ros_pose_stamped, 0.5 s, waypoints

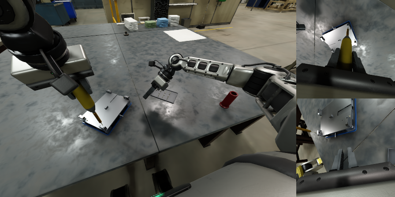R 465 -129 89, -6 70 -71, 76 -42 -49, 13. L 376 90 258, 29 4 -96, -17 98 -1, 34. Base. Head -18 47. Camera 116 -25 457, 65 -21 -73, -31 -95 0
right_pose: {position: {x: 0.4649, y: -0.1287, z: 0.0891}, orientation: {x: -0.834, y: -0.401, z: -0.132, w: 0.356}}
right_gripper: {position: 0.0132}
left_pose: {position: {x: 0.3764, y: 0.0904, z: 0.2583}, orientation: {x: -0.086, y: 0.985, z: 0.009, w: 0.148}}
left_gripper: {position: 0.0336}
base: {forward: 0.0000, left: 0.0000, turn_left: 0.000}
head: {pan: -0.317, tilt: 0.818}

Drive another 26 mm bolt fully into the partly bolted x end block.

right_pose: {position: {x: 0.4801, y: -0.1558, z: 0.0774}, orientation: {x: -0.945, y: -0.184, z: -0.014, w: 0.269}}
right_gripper: {position: 0.0122}
left_pose: {position: {x: 0.3762, y: 0.0900, z: 0.2595}, orientation: {x: -0.086, y: 0.985, z: 0.013, w: 0.150}}
left_gripper: {position: 0.0000}
head: {pan: -0.316, tilt: 0.818}
